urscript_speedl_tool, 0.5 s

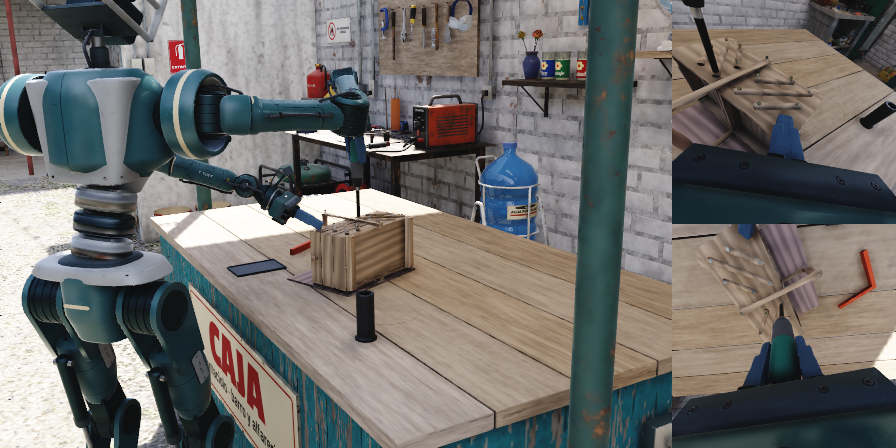R 48 278 1851, 14 99 10, -57 0 82, 32. L -61 431 1747, 86 47 -19, -22 1 -98, 0. Base. Camera 599, -1 24 97, 100 3 0

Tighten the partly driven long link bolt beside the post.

speedl(in_tool([0.000, 0.000, 0.002, 0.00, 0.00, 0.00]), a=5) # right
rq_move(255) # right
speedl(in_tool([0.000, 0.000, 0.000, 0.00, 0.00, 0.00]), a=5) # left
rq_move(255) # left
set_base([0.000, 0.000, 0.000])
